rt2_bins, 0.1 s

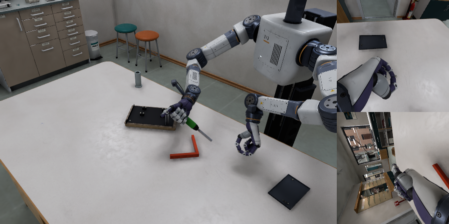R 663 115 238, 28 83 47, 77 9 -63, 0, tips 54 100 78, 22 34 62, 5 29 63, -11 30 68, -28 41 74. L 460 274 86, 70 -8 -71, 30 -87 39, 0, tips 18 -40 106, 20 -52 108, 6 -45 62, -10 -43 56, -22 -42 51. Base. Camera 1034 867 856, -32 -74 -59, -92 39 0

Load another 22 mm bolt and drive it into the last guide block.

0 128 128 128 128 128 128 255 128 128 128 128 128 128 128 128 128 128 128 128 128 128 128 128 126 128 127 127 120 255 128 128 128 128 128 128 128 128 128 128 128 128 128 128 128 128 128 128
